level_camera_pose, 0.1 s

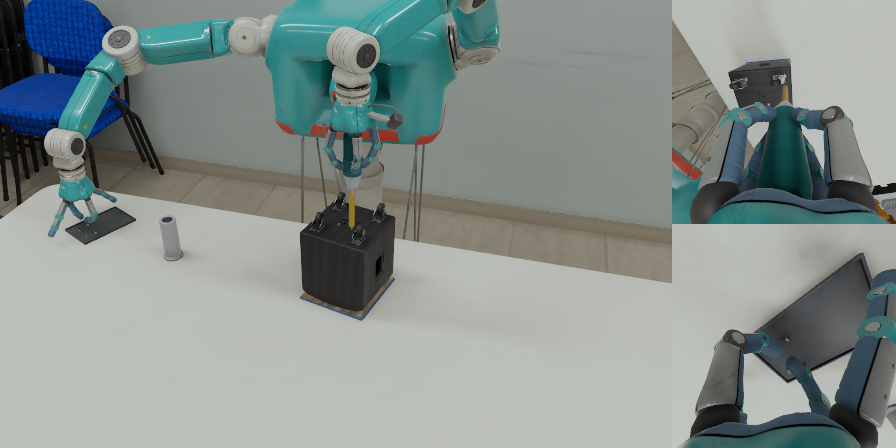R -648 907 1415, 0 100 0, 83 0 -56, 11, tips 0 -12 111, 96 0 108, 0 13 111, -95 0 110. L 25 581 1094, 0 100 0, 18 0 -98, 26, tips 0 20 122, 20 0 122, 0 -20 122, -21 0 122. Base. Camera 1693, -1 55 84, 100 1 0
R338727604500600500583500444011t500500500i500500500m500500500r500500500 L506645524500600500518500402026t500500500i500500500m500500500r500500500 B500500500

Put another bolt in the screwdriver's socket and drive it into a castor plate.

R338727604500600500583500444012r499500499 L506649524500600500518500402011t501469478i458503462m503539469r540504467
